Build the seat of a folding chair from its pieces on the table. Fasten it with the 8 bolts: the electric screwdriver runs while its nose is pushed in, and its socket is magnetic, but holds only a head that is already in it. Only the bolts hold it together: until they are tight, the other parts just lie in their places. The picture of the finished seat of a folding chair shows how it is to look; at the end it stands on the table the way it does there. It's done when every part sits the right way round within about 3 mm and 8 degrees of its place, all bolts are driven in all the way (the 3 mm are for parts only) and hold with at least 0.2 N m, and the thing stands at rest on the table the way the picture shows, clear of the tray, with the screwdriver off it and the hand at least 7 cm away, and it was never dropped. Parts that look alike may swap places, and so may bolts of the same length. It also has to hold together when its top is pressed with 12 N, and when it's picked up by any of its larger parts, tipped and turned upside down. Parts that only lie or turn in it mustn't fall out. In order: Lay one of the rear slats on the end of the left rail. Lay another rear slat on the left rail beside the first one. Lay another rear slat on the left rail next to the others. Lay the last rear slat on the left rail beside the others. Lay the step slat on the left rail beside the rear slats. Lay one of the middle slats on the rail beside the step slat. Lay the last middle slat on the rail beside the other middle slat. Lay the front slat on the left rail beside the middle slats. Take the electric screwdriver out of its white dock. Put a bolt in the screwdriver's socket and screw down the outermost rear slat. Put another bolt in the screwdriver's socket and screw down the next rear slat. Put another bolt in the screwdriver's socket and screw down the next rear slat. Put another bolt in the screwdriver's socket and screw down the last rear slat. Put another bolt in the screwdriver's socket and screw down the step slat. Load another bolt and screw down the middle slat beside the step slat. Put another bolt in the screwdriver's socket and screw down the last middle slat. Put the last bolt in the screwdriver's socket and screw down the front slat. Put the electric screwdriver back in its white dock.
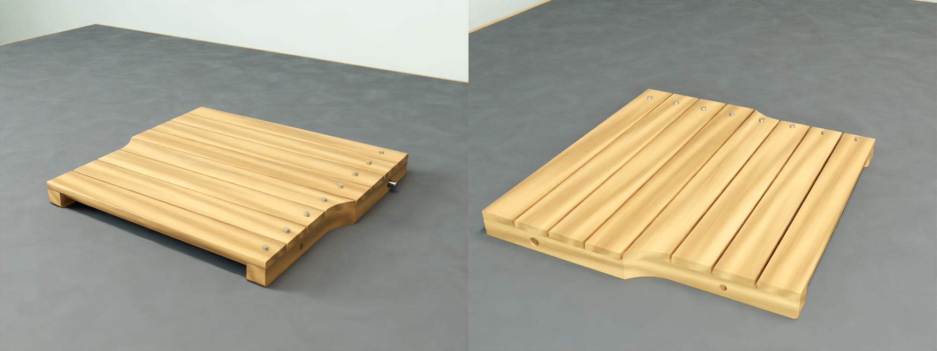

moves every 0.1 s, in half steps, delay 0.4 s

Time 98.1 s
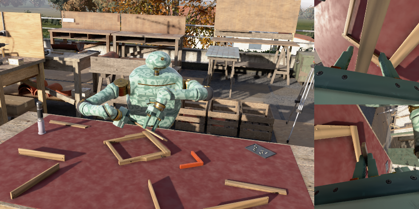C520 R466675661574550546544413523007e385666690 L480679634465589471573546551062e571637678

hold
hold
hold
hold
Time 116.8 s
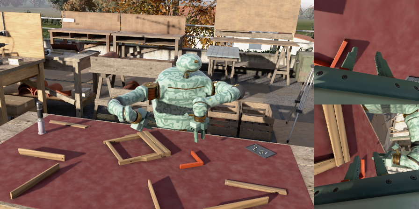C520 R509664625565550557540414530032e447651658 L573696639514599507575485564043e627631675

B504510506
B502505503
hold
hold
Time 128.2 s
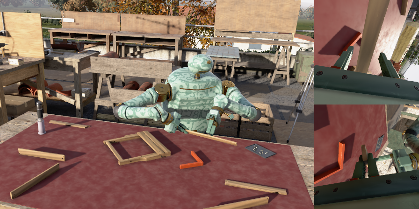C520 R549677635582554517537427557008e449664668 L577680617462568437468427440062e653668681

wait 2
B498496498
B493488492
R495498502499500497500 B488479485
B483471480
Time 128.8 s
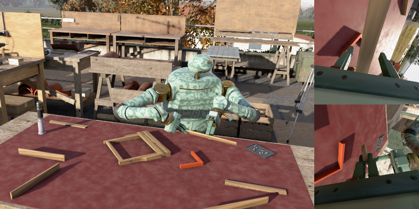C520 R549677635582554517537427557008e449664668 L576680617462568437468426440062e653669681

L497498501 B479465476
R499498502 B478463475
B479464476
B482469479
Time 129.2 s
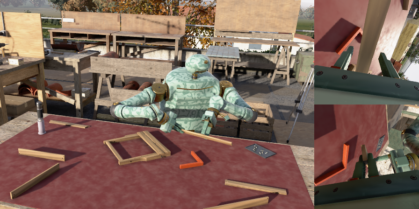C520 R537677638583554514538427556008e435664675 L564680618460568438466426441062e639669679

B486477484
B492486490
B496492495
B497489494
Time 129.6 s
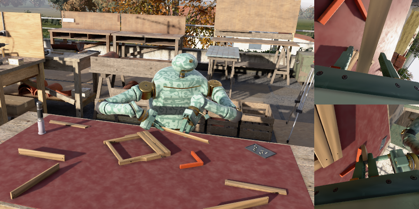C520 R510677644584554508542427553008e412664688 L535680623456568441462427444062e616669678

B494480487
B491470481
B489462477
B487459475
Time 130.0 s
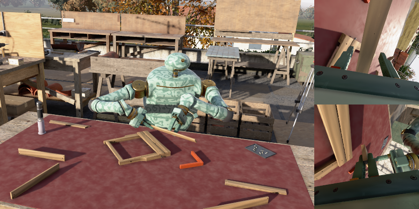C520 R499677647584554505544427552008e404664693 L524680625453568443460426445062e608669678

B487460475
B489464478
B492471483
B495482489
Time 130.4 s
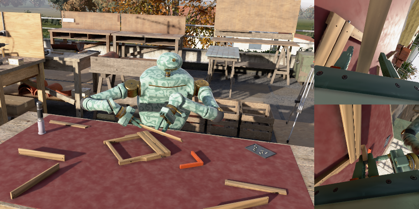C520 R474677651584554499547427549008e383664704 L497681628450568446456427448062e585669675

hold
hold
hold
hold
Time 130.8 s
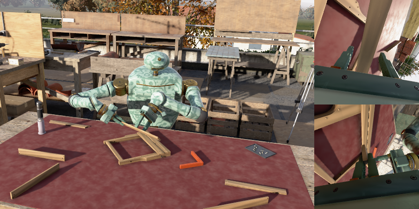C520 R455677656584554495550427546008e366664713 L477680631447568449454427450062e567669674

hold
hold
hold
hold
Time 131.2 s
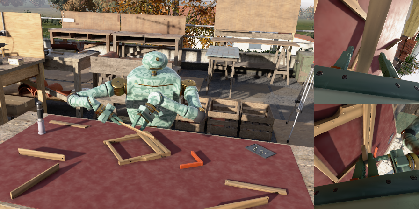C520 R454677656584554495550427546008e366664713 L476680631447568449454426450062e566669674

hold
hold
hold
hold
hold
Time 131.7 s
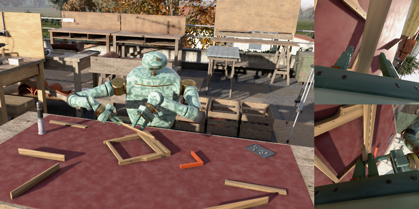C520 R454677656584554495550427546008e366664713 L476680631447568449454426450062e566669674

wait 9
L499498502
hold
L499498502
L499498502500500500460
L499498502500500500460
L499498502500500500460
L499498502500500500490
L502500501500500500490
L502500501500500500490
hold
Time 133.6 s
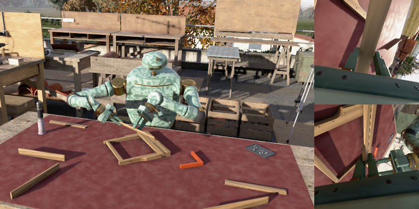C520 R454677656584554495550427546008e366664713 L476680632447568449454427450034e566669674

L499498502
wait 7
R502498501500500500524
hold
R499500502
R499500502
R497496501
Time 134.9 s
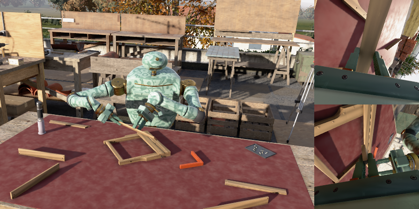C520 R454677656584554495550427546023e366664713 L476680632447568449454427450034e566669674

R490492503
R478484502
R462476502 L501500503501498503500
R447472502 L503502503507492503500
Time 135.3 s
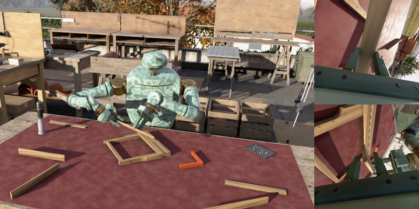C520 R454677656584554495550427546032e366664713 L476680632447568449454427450034e566669674

R432468503 L503504503513484505500
R420468500 L504506506523474507500
R412468499 L507512509532464511500
R416474499 L508514512538454513500
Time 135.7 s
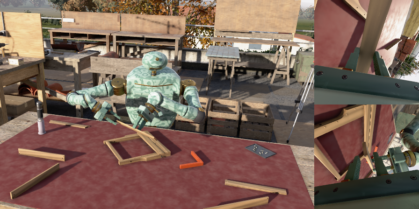C520 R444672657584554495550427546032e364661717 L476681632448569449457428446034e566669674

R428480501 L510514513540448514500
R450488501 L510514513540446512500
R473492502 L508514512539444509500
R488496502 L508512512537442509500
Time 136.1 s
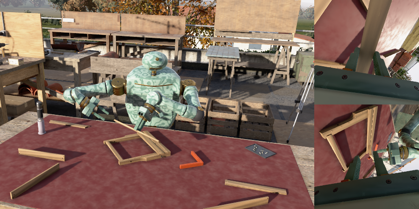C520 R428666656584554495550427546032e361656723 L477684634455576452479439423034e564667673

L510512513536442508500
L512514513534440507500
L511514511531438504500
L510512513530438501500
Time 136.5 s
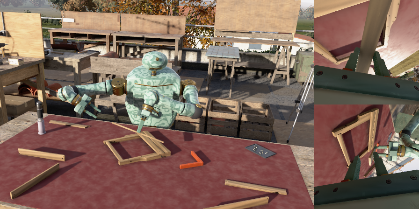C520 R420664656584554495550427546032e361654724 L479687638467585460521465409034e561661672

L509512515528438500500
L510512513524436499500
L510510513522436498500e483476500
L510510513521434496500
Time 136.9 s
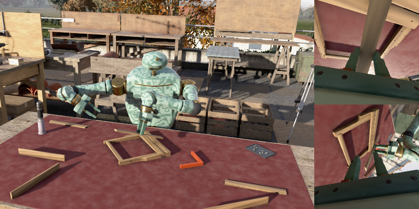C520 R420664656584554495550427546032e361654724 L480690641481593469562487423034e558655671

L512512513520434493500
L510512513518434492500
L510510513516434492500
L510510513513434488500
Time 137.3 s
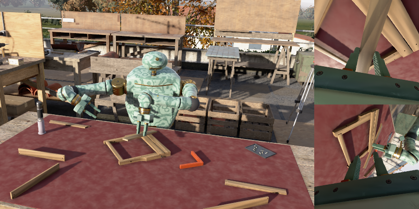C520 R420664656584554495550427546032e361654724 L482693644495598481592497461034e555648671

L510512513512436487500
L509516510510444487500
L509520510507456488500
L505526509503470493500
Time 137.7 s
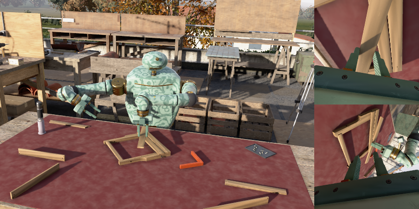C520 R420664656584554495550427546032e361654724 L483695646509599495599491510034e550642671

L502528505501482496500
L501526503
L499518502
L499508502500500500500
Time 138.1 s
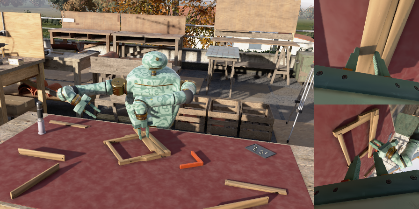C520 R420664656584554495550427546032e361654724 L484700648518598505589482543034e546640672

L500502500
hold
hold
hold
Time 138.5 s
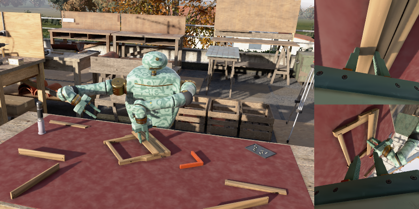C520 R420664656584554495550427546032e361654724 L484705648518598506587481546034e545642672

L501498503
hold
hold
hold
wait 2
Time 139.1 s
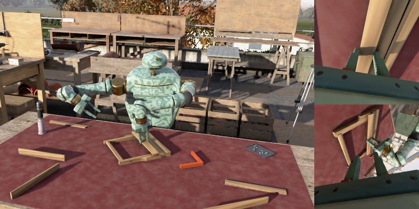C520 R420664656584554495550427546032e361654724 L484705648518598506587481545034e545642672

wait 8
L500502500
L500504500
L499508502
L501508503497500501500
L501506503
hold
L500500500
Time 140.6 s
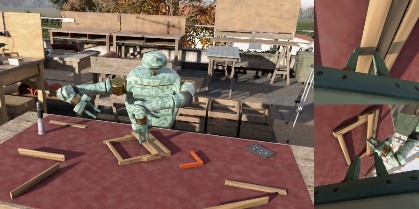C520 R420664656584554495550427546032e361654724 L484706648518598506587481546034e545643672

L500500500
hold
hold
hold
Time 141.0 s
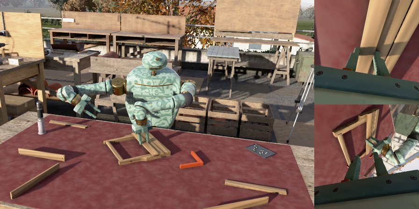C520 R420664656584554495550427546032e361654724 L484707648518598505587482546034e546644672

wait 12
L501498503500500500514
L501498503500500500509
hold
L500500500
hold
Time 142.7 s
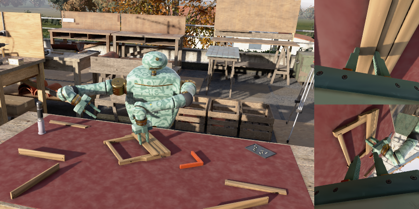C520 R420664656584554495550427546032e361654724 L484707648518598505587482545048e546644671

hold
hold
hold
hold
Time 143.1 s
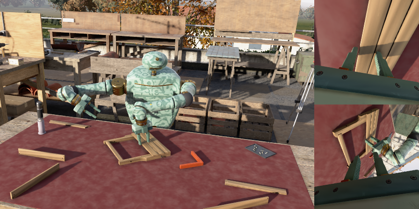C520 R420664656584554495550427546032e361654724 L484707648518598505587482546043e546644671

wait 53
L500496500
L500490500
L502484501
L501472503e502492501
L499464502
L500462500
L500464500
L499472502
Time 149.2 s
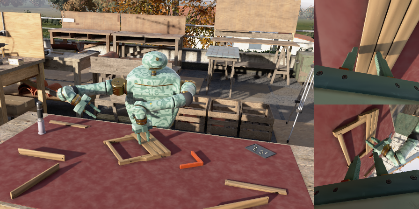C520 R420664656584554495550427546032e361654724 L484705648518598505587482546043e546642672

L499482502
L501492503
hold
hold
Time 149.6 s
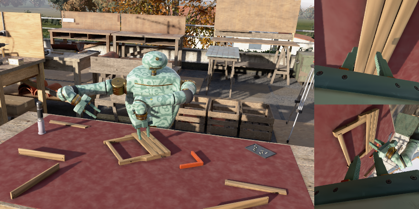C520 R420664656584554495550427546032e361654724 L484697648518598505587482546043e546638672

L500498500
hold
hold
B500503498
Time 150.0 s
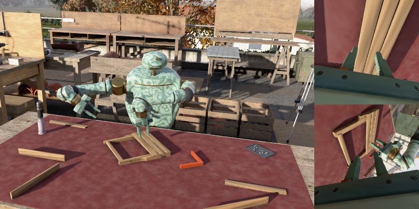C520 R420664656584554495550427546032e361654724 L484696648518598505587482546043e546637672

B500510495
R502498501 B500518491
B500525486
B501532482
B501539479
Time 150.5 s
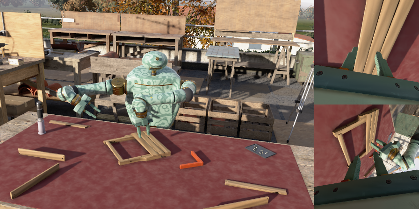C520 R420664657584554495550427546032e362654725 L484696648518598505587482545043e547637672

B501546475
B501552472
B502556470
B502561467
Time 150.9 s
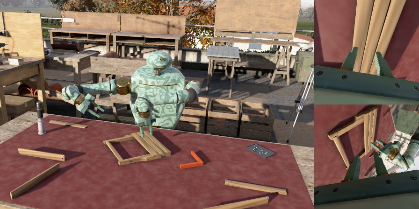C520 R427664660584554491552427544032e373654732 L490695649518598504589482541043e555637669

B502564465
B502567464
B502569463
B503570462
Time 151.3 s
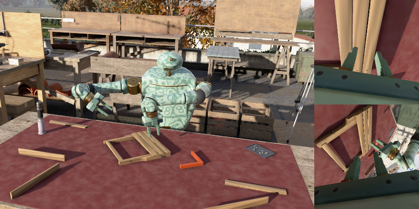C520 R440664666582554483556427539032e394654743 L502695649518598503593482533043e569637664

B503570462
B503571462
B502568463
B502566464
